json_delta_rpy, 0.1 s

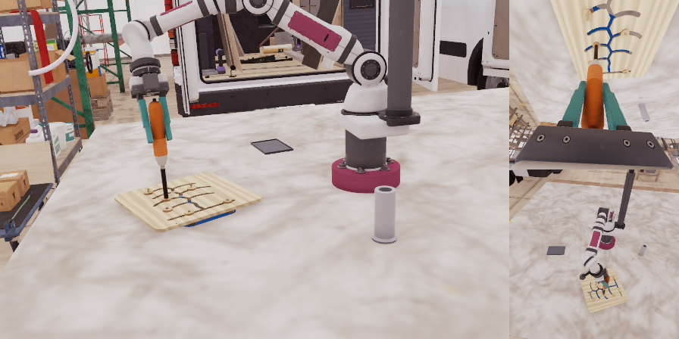R 498 42 181, -10 40 -91, -97 -24 0, 31. Camera 439 1155 443, -13 -94 -31, -99 15 -6

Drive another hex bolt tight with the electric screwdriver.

{"arm": {"grip": 0.00}}
